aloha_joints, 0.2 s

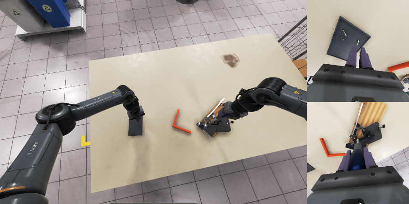R joints 97 66 -124 109 -63 -6 -34, 402 -391 214, 1 -1 -100, -26 -97 1, 35. L joints 58 21 -96 72 -65 -10 -19, 417 94 46, -17 -13 -98, 40 -91 5, 14. Torso joints 543. Base. Head 0 69. Camera 216 0 890, 36 0 -93, 0 -100 0
[1.018, 0.365, -1.671, 1.250, -1.131, -0.175, -0.336, 0.15, 1.702, 1.153, -2.161, 1.902, -1.108, -0.107, -0.599, 0.37, 0.543, 0.000, 0.000, 0.000, 0.001, 1.202]

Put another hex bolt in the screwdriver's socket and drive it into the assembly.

[1.022, 0.324, -1.674, 1.204, -1.173, -0.185, -0.278, 0.11, 1.682, 1.144, -2.163, 1.887, -1.089, -0.114, -0.604, 0.00, 0.543, 0.000, 0.000, 0.000, 0.002, 1.201]
